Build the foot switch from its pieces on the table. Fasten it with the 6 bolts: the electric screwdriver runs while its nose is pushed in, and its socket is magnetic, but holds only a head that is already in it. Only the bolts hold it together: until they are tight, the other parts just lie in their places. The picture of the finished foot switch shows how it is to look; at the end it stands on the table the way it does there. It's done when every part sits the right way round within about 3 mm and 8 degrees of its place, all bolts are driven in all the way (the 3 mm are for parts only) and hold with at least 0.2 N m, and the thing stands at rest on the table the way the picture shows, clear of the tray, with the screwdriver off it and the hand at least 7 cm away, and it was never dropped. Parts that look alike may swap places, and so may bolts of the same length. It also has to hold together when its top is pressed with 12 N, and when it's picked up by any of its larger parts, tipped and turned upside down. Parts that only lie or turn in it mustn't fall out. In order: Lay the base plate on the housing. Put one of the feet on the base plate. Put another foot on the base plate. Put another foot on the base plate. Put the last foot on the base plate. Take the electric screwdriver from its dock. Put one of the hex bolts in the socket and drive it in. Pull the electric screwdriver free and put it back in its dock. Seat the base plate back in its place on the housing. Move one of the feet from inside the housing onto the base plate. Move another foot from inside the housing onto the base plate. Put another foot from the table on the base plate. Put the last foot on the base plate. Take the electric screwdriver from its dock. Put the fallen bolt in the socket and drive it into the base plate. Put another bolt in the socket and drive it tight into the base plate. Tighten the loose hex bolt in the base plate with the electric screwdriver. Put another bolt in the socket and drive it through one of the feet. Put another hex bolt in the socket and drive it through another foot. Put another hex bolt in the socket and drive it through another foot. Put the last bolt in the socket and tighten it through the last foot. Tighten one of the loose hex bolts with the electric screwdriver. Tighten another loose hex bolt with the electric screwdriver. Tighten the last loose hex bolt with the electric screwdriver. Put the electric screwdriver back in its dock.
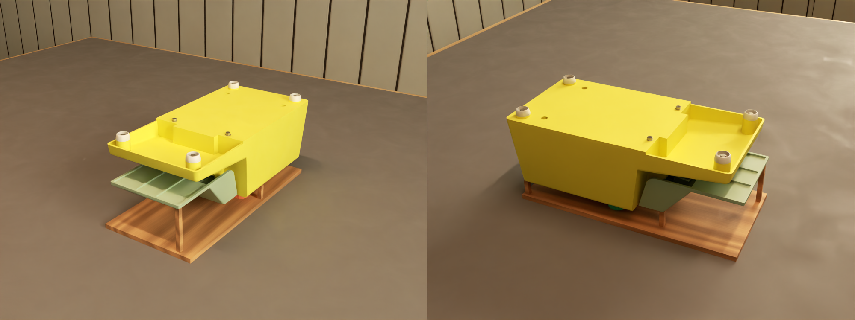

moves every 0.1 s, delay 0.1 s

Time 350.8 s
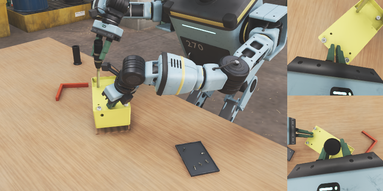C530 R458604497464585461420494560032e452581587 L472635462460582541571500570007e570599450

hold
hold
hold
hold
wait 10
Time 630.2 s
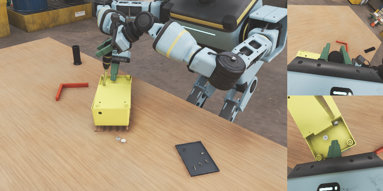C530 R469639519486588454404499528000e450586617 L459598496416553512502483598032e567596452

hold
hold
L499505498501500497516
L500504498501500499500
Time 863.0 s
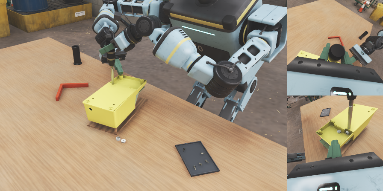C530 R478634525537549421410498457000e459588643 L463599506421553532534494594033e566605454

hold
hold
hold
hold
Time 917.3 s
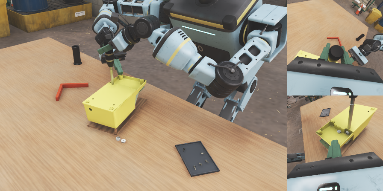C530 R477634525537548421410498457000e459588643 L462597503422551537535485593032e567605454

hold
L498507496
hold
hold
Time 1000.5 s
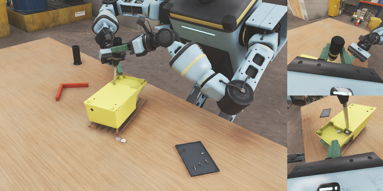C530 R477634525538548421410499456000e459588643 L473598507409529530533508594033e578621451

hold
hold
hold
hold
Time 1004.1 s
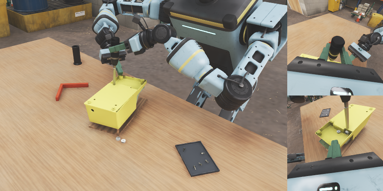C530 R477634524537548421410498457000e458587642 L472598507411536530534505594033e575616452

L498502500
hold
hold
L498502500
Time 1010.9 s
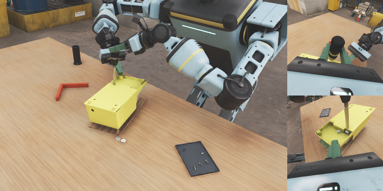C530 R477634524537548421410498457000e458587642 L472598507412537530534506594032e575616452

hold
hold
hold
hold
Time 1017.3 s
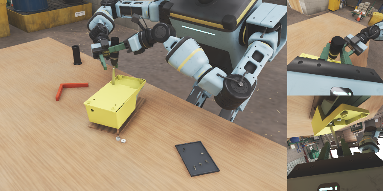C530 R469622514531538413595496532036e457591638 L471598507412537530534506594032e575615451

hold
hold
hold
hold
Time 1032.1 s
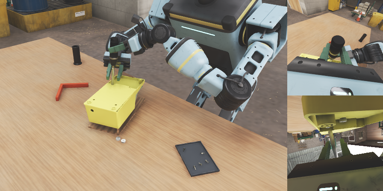C530 R471627500489533406599508491032e468637622 L471598507412537530534506594032e575616451

hold
hold
hold
hold
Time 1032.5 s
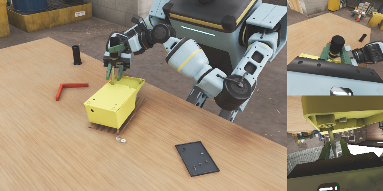C530 R471627500489533406599508491032e468637622 L471598507412536530534506594032e575616451

hold
hold
hold
R499500500
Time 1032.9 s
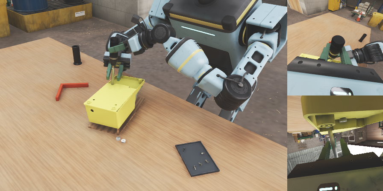C530 R471627500489533406599508491032e468637622 L471598507412536530534506594032e575616451

R498499500500500500468
R498499500
hold
hold
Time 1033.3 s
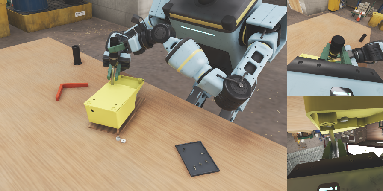C530 R471627500489533406599508491012e467636623 L471598507412536529534506594032e575616451

L500501500
hold
hold
R502500499500500499500
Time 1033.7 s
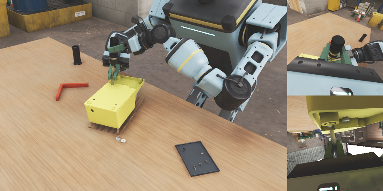C530 R470627500489533406599508491011e467636623 L471598507412537530534506594032e575616451

hold
hold
hold
hold
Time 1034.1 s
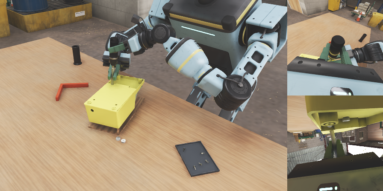C530 R470627500488533407599509490011e467636622 L471598507412537530534506594032e575616451

hold
hold
hold
hold
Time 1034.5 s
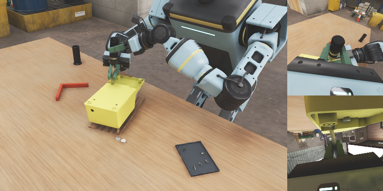C530 R470627500488533407599509490011e467637622 L471598507412536530534506594032e575616451

hold
hold
hold
hold
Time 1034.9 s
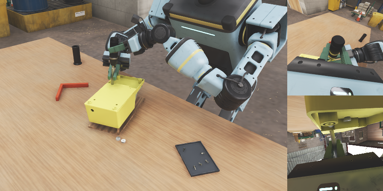C530 R470627500488533407599509490011e467636623 L471598507412537530534506594032e575616451

hold
hold
hold
hold
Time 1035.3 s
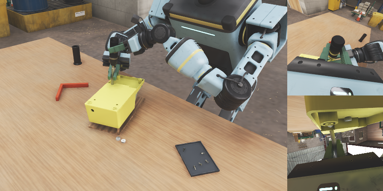C530 R470627500488534407599509491011e467636623 L471598507412537530534505594032e575616451

L500501500501500500540
L500501500501500500540
L500500500501500501540
L500498500500500501527
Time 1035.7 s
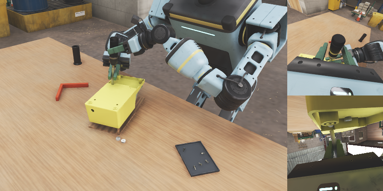C530 R471627500489533406599508491011e467636623 L471599507412537530534505594055e575616451

hold
hold
hold
hold
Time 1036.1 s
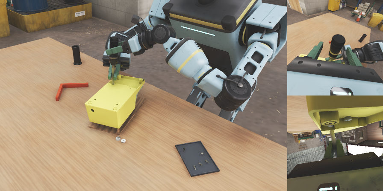C530 R471627500489534406599507491010e467636623 L471599507412536530534505594075e575616451

hold
hold
hold
hold
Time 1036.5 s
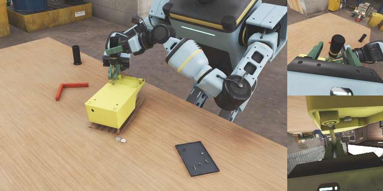C530 R471627500489533406599507491010e467636622 L471598507412536530534505594075e575616451

hold
hold
hold
hold
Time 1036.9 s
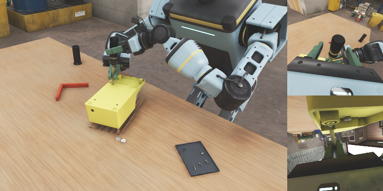C530 R471627500489533406599507491010e467636622 L471598507412536530534505594075e575616451

hold
hold
hold
hold
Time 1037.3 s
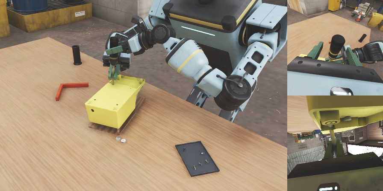C530 R471627500489533406599507491010e467636622 L471598507412536530534505594075e575616451

hold
hold
hold
hold
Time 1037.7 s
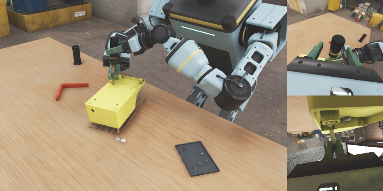C530 R471627500489533406599507491010e467636622 L471598507412536530534505594075e575616451

hold
hold
hold
hold
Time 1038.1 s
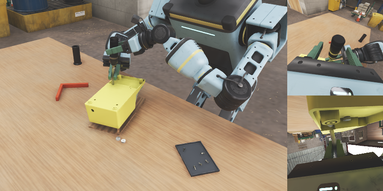C530 R471627500489533406599507491010e467636622 L471598507412536530534505594075e575616451

R500501499500499501500
R500501500500497501500
R500501500500496501500
hold
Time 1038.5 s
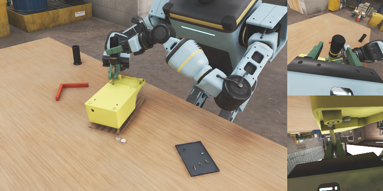C530 R471627500492533406600507494010e467635623 L471598507412536530534505594075e575616451

hold
hold
R500501500500499500500
hold
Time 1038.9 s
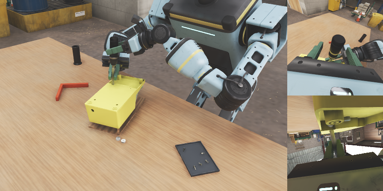C530 R471627500494533406600507496011e466634624 L471598507412536530534505594075e575616451

hold
hold
hold
hold
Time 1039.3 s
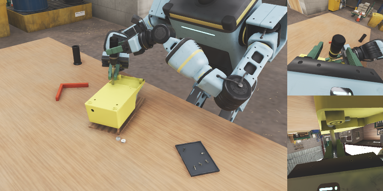C530 R471627500494533406600507497011e466634624 L471598507412536530534505594075e575616451

hold
hold
hold
hold
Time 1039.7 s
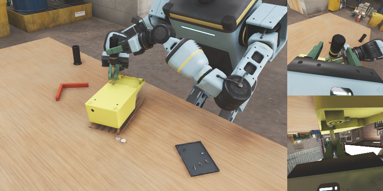C530 R471627500494533406600507497011e466634624 L471598507412536530534505594075e575616451

hold
hold
hold
hold
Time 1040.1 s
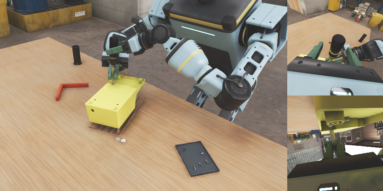C530 R471627500494533406600507496011e466634624 L471599507412536530534505594075e575616451

hold
R502500499500498501500
R502500499500496500500
R502501500500495500500
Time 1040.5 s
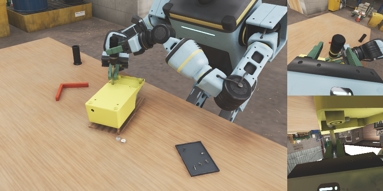C530 R471627500496534406600507498011e466633624 L471599507412536530534505594075e575616451

R502500500500495500500
hold
hold
hold
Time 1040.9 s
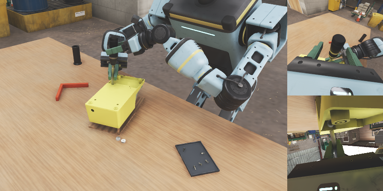C530 R471627500500534406600507503011e464631625 L471599507412536530534505594075e575616451

hold
hold
hold
hold
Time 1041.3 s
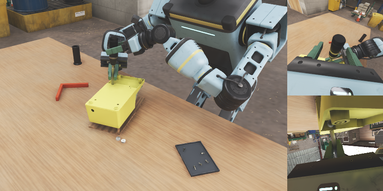C530 R471627500500534406600507503011e464631625 L471599507412536530534505594075e575616451

hold
hold
hold
hold
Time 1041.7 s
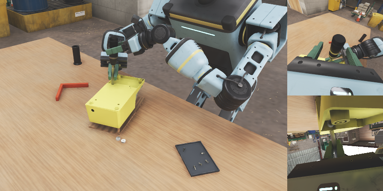C530 R471627500501534406600507503011e464631625 L471599507412536530534505594075e575616451

hold
hold
hold
hold
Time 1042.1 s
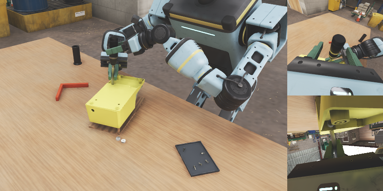C530 R471627500501534406600507503011e464631625 L471599507412536530534505594075e575616451

hold
R502500499500498500500
R502500500500496501500e495490502
R502501500500494500500
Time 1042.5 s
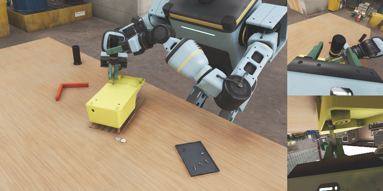C530 R471627500502534406600507505011e464630625 L471599507412536530534505594075e575616451

R502500500500493500500
R502500500500494500500
R501500500500495500500
hold
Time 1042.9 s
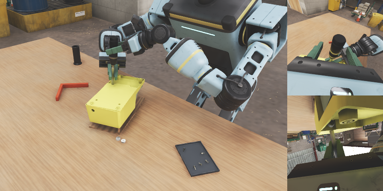C530 R472627500510534406599507513011e462626626 L471599507412536530534505594075e575616451

hold
hold
hold
hold
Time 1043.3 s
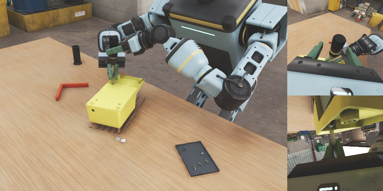C530 R472627500512533407599507515011e461625627 L471599507412536530534505594075e575616451

hold
hold
hold
hold
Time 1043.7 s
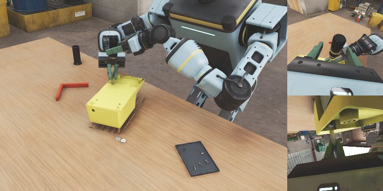C530 R472627500512534407599507515011e461625627 L471599507412536530534505594075e575616451

hold
hold
hold
hold
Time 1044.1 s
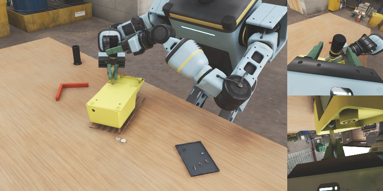C530 R471627500512534407599507515011e461625627 L471599507412536530534505594075e575616451

hold
hold
hold
R502501500500497500500
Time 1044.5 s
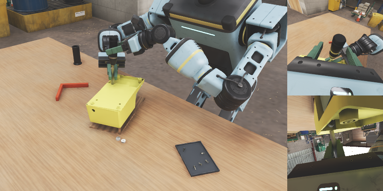C530 R472627500512533407599507515011e461625627 L471599507412536530534505594075e575616451

R502501500500495500500
R502501500501494500500
R502501501501493500500
R502501501501492500500
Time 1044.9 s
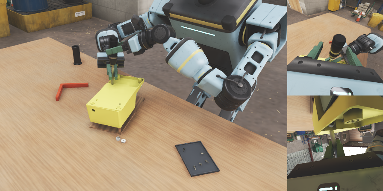C530 R472627500518534408597507522011e461623627 L471599507412536530534505594075e575616451

R502501500500493500500
R502501500500493500500
R502501500500494500500
Re499497499
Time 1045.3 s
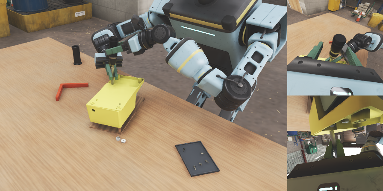C530 R472627500528534410594508532011e460623626 L471599507412536530534505594075e575616451

hold
hold
hold
hold
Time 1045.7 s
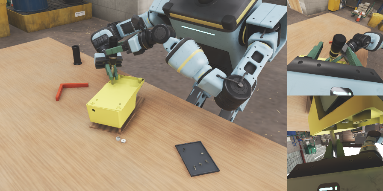C530 R473627501529533410594508533010e460622626 L471599507412536530534505594075e575616451

hold
hold
hold
hold
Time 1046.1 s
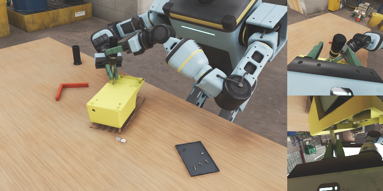C530 R473627501529533410594507533010e460622626 L471599507412536530534505594075e575616451

hold
hold
hold
hold
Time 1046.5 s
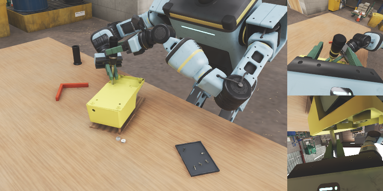C530 R473627501529533410594507534010e460622626 L471598507412536530534505594075e575616451

hold
hold
hold
hold
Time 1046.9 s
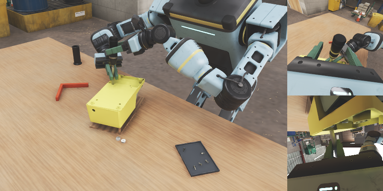C530 R473627501529534411594507534010e460622626 L471598507412536530534505594075e575616451

hold
hold
hold
hold
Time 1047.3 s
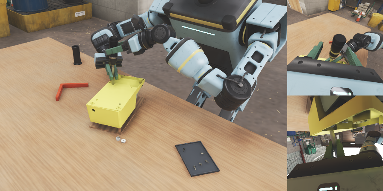C530 R473627501529534410594507533010e460622626 L471598507412536530534505594075e575616451

hold
hold
hold
hold
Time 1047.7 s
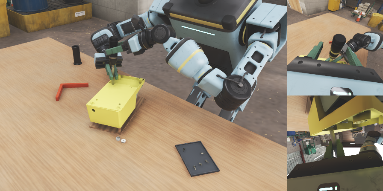C530 R473627501530534411594507534010e460622626 L471598507412536530534505594075e575616451

hold
hold
hold
hold
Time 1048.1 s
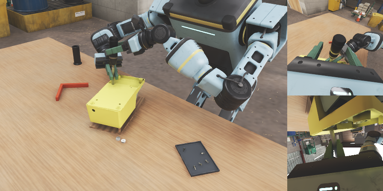C530 R473627501529534410594507533010e460622626 L471598507412536530534505594075e575616451

hold
hold
hold
hold
